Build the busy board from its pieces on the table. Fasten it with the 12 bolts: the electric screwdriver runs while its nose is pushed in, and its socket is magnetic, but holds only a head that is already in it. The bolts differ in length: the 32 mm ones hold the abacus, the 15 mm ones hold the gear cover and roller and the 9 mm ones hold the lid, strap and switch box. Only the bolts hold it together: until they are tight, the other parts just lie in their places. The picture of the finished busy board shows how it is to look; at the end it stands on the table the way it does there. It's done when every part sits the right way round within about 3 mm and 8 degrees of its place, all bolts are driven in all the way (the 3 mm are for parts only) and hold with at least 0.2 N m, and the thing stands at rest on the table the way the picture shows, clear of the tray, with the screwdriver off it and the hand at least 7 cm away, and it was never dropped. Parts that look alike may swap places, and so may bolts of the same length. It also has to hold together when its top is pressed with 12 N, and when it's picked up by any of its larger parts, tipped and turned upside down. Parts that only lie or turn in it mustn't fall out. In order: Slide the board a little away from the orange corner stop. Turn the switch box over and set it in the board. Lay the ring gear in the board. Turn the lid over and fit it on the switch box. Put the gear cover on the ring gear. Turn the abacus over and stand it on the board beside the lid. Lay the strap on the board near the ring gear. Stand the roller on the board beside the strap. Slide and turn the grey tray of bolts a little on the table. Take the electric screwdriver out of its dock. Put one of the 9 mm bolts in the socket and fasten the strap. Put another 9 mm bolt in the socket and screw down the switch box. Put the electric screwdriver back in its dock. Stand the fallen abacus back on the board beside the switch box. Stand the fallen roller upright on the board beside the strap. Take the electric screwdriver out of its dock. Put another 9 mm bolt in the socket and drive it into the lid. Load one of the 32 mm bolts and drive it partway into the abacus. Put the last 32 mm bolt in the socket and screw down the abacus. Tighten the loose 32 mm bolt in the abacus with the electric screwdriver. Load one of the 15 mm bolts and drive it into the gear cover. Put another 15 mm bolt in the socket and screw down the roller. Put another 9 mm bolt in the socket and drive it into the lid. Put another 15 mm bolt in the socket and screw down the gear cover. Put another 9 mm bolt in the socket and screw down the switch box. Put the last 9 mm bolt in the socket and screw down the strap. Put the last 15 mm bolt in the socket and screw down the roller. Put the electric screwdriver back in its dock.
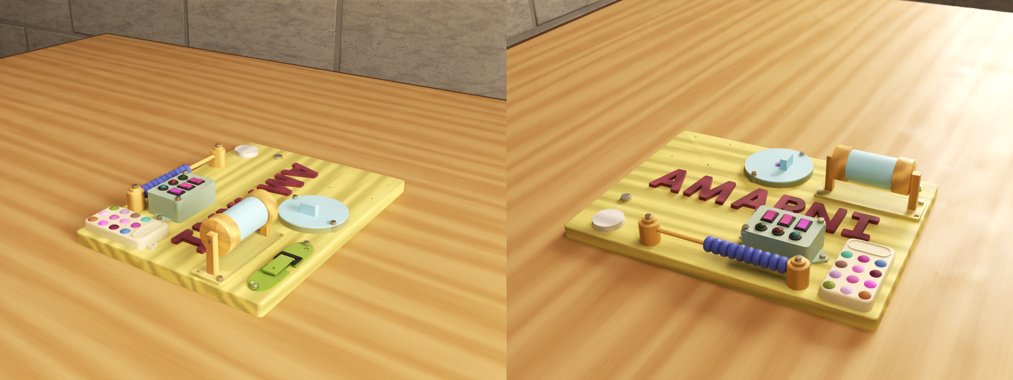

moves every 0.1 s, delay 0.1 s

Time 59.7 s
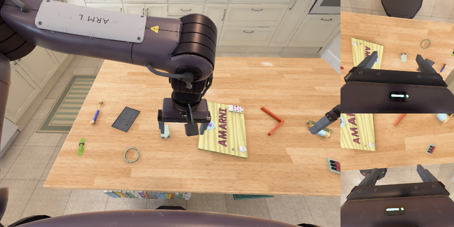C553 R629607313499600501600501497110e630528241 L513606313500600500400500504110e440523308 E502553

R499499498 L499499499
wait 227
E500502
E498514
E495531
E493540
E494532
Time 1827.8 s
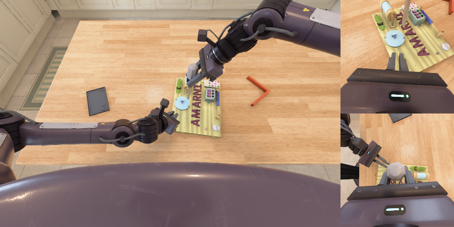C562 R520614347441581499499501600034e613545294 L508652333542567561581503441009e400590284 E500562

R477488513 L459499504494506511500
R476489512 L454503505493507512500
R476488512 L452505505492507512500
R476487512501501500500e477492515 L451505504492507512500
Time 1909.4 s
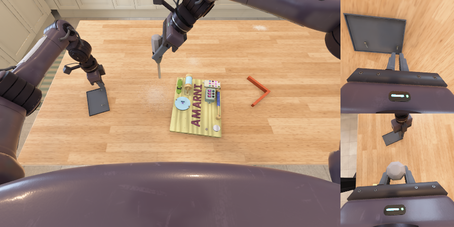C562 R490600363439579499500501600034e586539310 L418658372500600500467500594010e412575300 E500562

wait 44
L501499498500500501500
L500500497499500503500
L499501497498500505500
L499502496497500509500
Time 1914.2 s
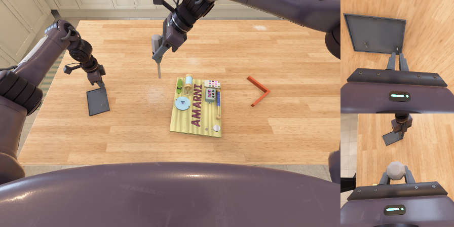C562 R490600363439579499500501600034e586539310 L417659372499600499467500594010e413575301 E500562

L500503495496500512500
L500503494496500513500
L499502494496500512500
L499502495497500508500
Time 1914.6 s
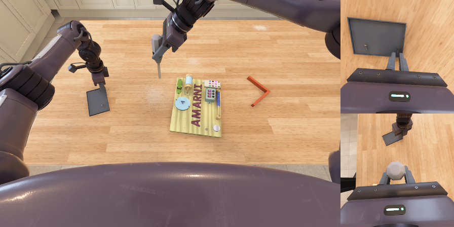C562 R490600363439579499500501600034e586539310 L417661371483598493467501594010e420574305 E500562

L500502496498500505500
L501502496
L501501497
L500501497
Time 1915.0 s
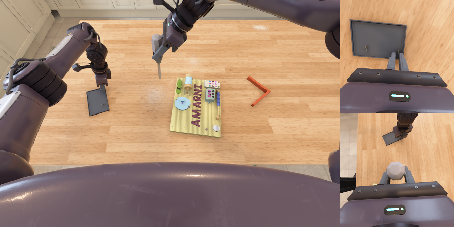C562 R490600363439579499500501600034e585539310 L416662370475596490467501594010e426574307 E500562

L500502497
L500502498
L500502499
L499502500
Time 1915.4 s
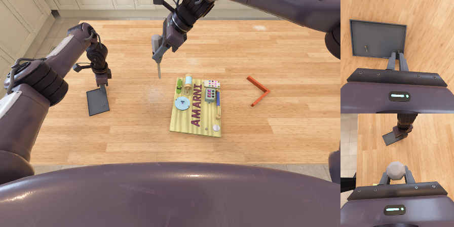C562 R490600363439579499500501600034e585539310 L416662371474596490467501594009e427574308 E500562

L499503500501500499500
L500503499502500495500
L500504498504500491500
L500505498504500489500
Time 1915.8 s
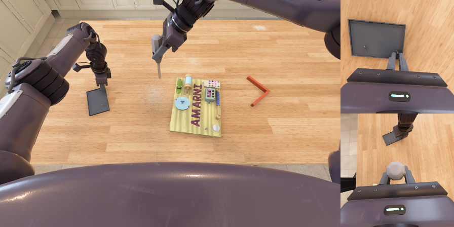C562 R490600364439579499500501600034e585539311 L416662372477597491467501594009e426574308 E500562

L500505497504500488500
L500505497504500488500
L500505497504500489497
L500505497502499493500
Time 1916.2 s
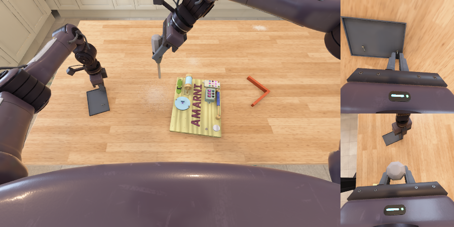C562 R490600364439579499500501600034e585539311 L416663372494600498467500595010e415576303 E500562

L500504496
hold
L501504495
R501498498
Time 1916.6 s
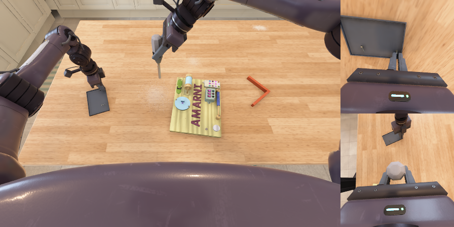C562 R490600364439579499500501600034e585539310 L416663372501600500467500594005e412576301 E500562

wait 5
L500504495
hold
L499504495
L498504494
hold
L497504494500500501495
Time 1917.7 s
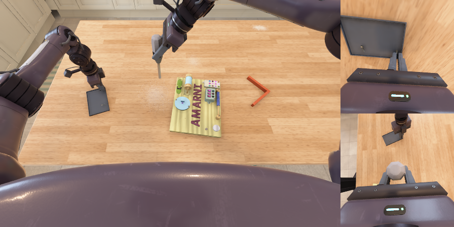C562 R490600363439579499500501600034e585539310 L416663372501600500467500594004e412576301 E500562

hold
hold
hold
hold
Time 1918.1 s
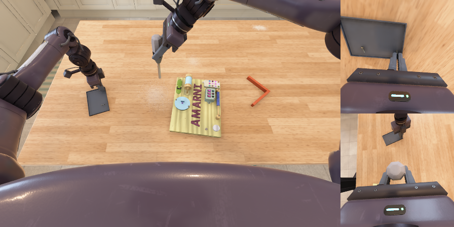C562 R490600363439579499500501600034e585539310 L415663372500600501467499594002e411577300 E500562

L499504496499500500500
hold
hold
L499503496
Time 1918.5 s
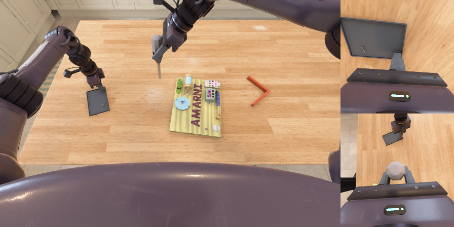C562 R490600363439579499500501600034e585539310 L415663372500600500467500594000e411577300 E500562

hold
L498501496
L498496496
L500491496500501500500
R501498498501500500500 L505485497502503499500
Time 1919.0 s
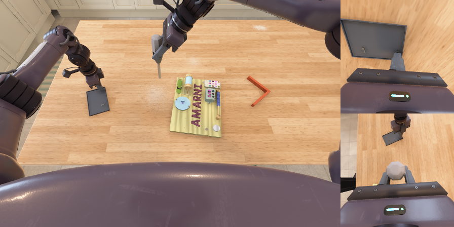C562 R490600363439579499500501600034e586539310 L415662371500600500467500594000e411576299 E500562

R502498498 L510483498505507498500
L516486497508514497500
L522490496512520496500
L527493496516524495500
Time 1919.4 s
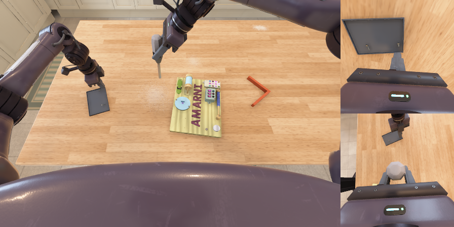C562 R490600363439579499500501600034e586539310 L420656371504600509482492598000e404577294 E500562

L531495496518527496500
L533496496519528497500
L534495497521527499500
L533495496522526500500
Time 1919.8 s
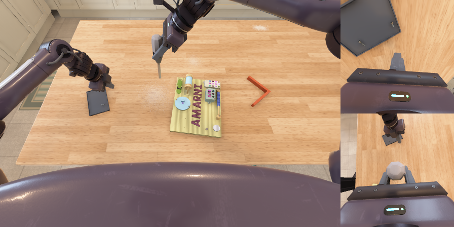C562 R490600363439579499500501600034e586539310 L433655370517594531520466592000e393580282 E500562

L533495495523526502500e485499478
L532495495524525504500
L532495495525523505500
L532494496526522506500
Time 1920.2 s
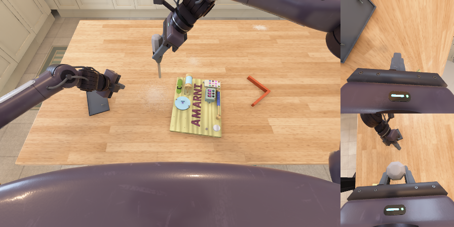C562 R490600363439579499500501600034e586539310 L447652369530580552553441561000e386580271 E500562

L532494495527521508500
L531494495527519510500
L531493495528517511500
L532493495529516511500
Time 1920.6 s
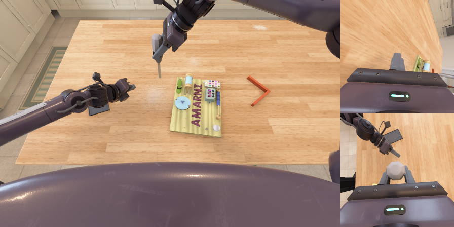C562 R490600364439579499500501600034e586539310 L461650367539560570574434515000e385582265 E500562

L531494494529514512500
L532494494529512513500
L532494494530510514500
L531493494531508515500
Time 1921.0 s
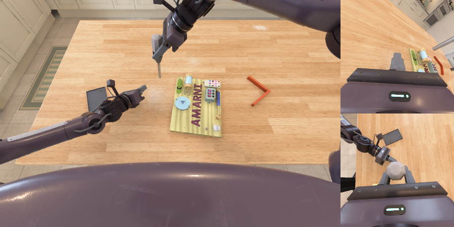C562 R490600364439579499500501600034e586539310 L475647365546535582584452473000e389589265 E500562

L530493493530507515500
L528493493528505514500
L524494493525502512500
L517495495518501509500
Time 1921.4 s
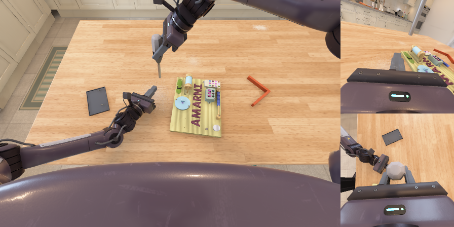C562 R490600364439579499500501600034e586539310 L487644362549509587587487452000e398599267 E500562

L510497497511501506500
L504498499505500503500e507502506
hold
hold
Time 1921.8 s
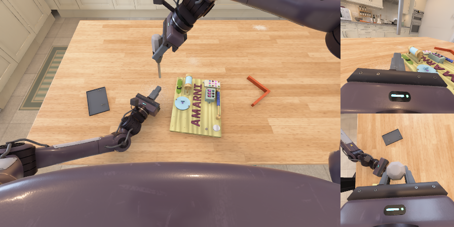C562 R490600364439579499500501600034e585539310 L491643361550500587587501451000e403603269 E500562

hold
L501499499
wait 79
L498500499500500501500
L493501498498500504500
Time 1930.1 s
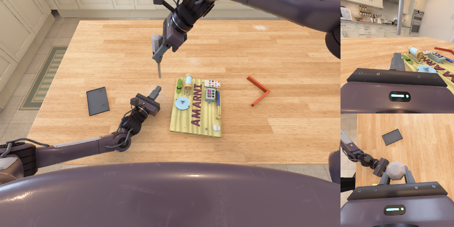C562 R490600364439579499500501600034e586539310 L491643362550500587587501450000e403603269 E500562

L484503498494501508500
L472504499490501512500
L463506498488502516514
L457508496486503520506
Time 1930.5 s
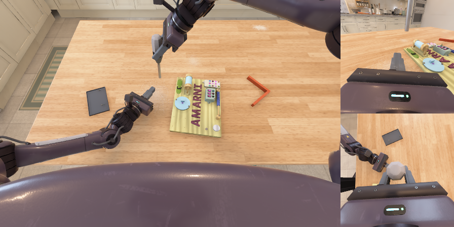C562 R490600364439579499500501600034e586539310 L482645361549517585586508449000e396596268 E500562

L453509494484504522507
L452508495483504522500
L452508495483505521500
L452507495482507521500
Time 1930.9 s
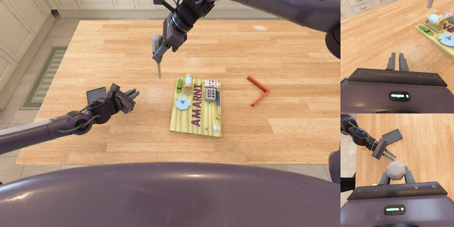C562 R490600364439579499500501600034e586539310 L462649360543551574578521441006e383578264 E500562

L451507495482508520505
L450506494482508519500
L450506493481508519504
L450505492480509519500
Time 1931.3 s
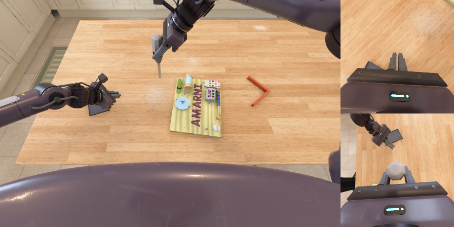C562 R490600364439579499500501600034e586539310 L440653357531579553563525426008e378567263 E500562

L451504492480510518500
L452504491480511516500
L453503491480511515500
L457503493481510513500e518497535
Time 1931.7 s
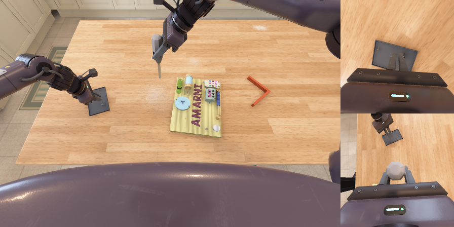C562 R490600364439579499500501600034e586539310 L417655354513596523545515412008e381565270 E500562

L465502495484508511500
L476500496488506508500
L487500497492504505500
L495500498
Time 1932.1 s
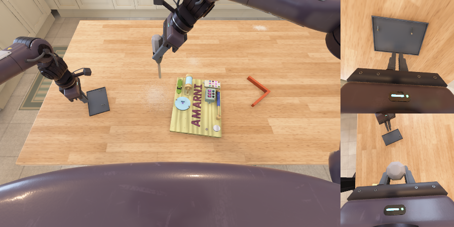C562 R490600363439579499500501600034e586539310 L403657351501600501534501406008e386563280 E500562

hold
hold
hold
hold
hold
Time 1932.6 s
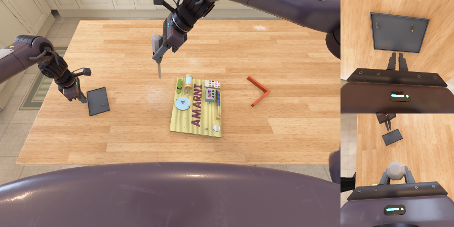C562 R490600363439579499500501600034e586539310 L402657351500600499533499406008e388563282 E500562

hold
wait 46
L502499500500496500500
L503499501500490500500
L504500503500482500500
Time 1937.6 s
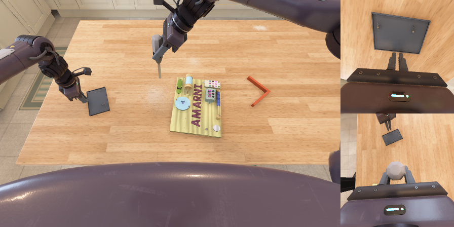C562 R490600363439579499500501600034e586539310 L403657352500600499538499407008e388564283 E500562

L506500505500475500500
L507500507500469500500
L507499508500465501500
L507499507500464501500
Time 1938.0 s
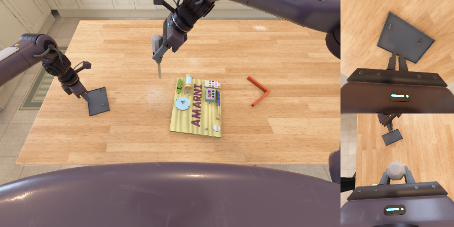C562 R490600363439579499500501600034e586539310 L404657355500600499571499430008e390565285 E500562

L508499507500463500500
L507499508500463500500
L506499508500464501500
L507500507500464501500
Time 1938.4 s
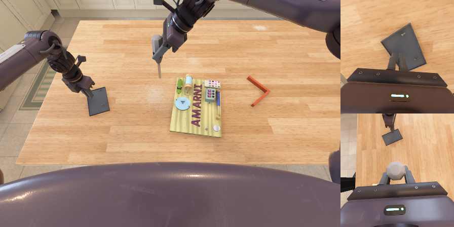C562 R490600363439579499500501600034e586539310 L407658359500600499598499479008e394568288 E500562

L508500507500464500500
L508499507501463500500
L508499507501463501500
L508499507500463501500e512499512
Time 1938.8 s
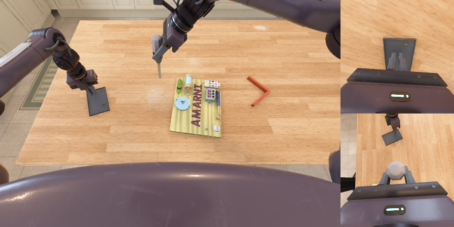C562 R490600363439579499500501600034e586539310 L409658362500600499594500534008e397570291 E500562

L508499507500464500500
L507498507500464500500
L507499506500463500500
L507499506500463500500e515498512
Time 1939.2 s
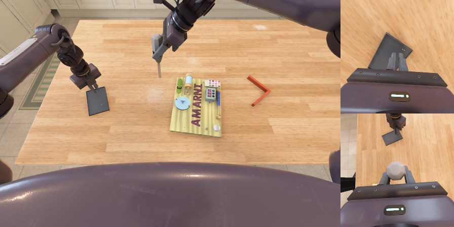C562 R490599363439579499500501600034e586539310 L412657366501600499562500578008e401570295 E500562

L507499507500463500500
L507499508500463501500
L508500506500464501500
L508499506500467500500
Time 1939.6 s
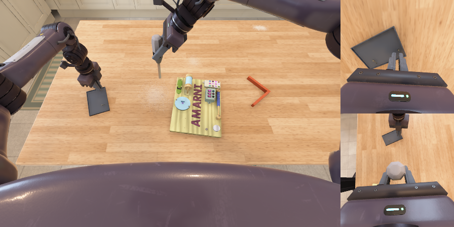C562 R490600363439579499500501600034e586539310 L415658369501600499510501599008e406571298 E500562

L506499505500470500500
L505499503501477500500
L504499501501486500500
L502499500500493500500
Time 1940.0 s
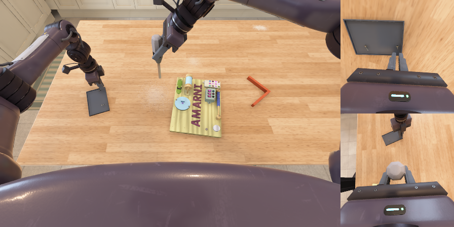C562 R490600363439579499500501600034e586539310 L417659371501600500471500596008e410572301 E500562

L501498499
hold
hold
hold
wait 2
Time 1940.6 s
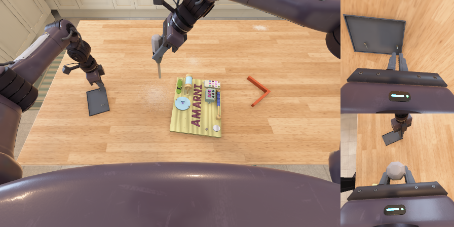C562 R490600363439579499500501600034e586539310 L417659372501600499467501594008e411572301 E500562

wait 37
L501499498500500501500
L500500497499500504500
L499501496498500507500
L499502495497500510500
L499503495496500512500
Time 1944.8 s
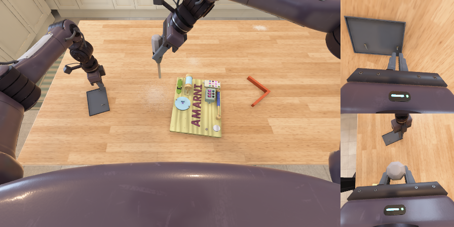C562 R490600363439579499500501600034e586539310 L416659372496600498467501594008e413572302 E500562

L499503494496500512500
L498502494496500511500
L498502494497500508500
L500501495499500505500
